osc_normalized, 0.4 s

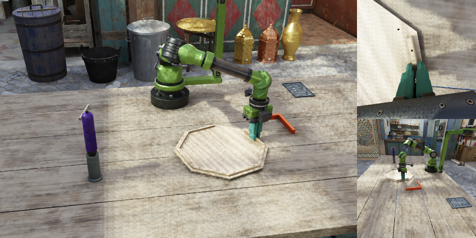R 368 261 787, 0 0 -100, -29 96 0, 8. Camera 1481 -205 1527, -86 14 -50, 16 99 1

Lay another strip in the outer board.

[0.003, -0.005, -0.027, 0.000, 0.000, 0.000, 1.00]
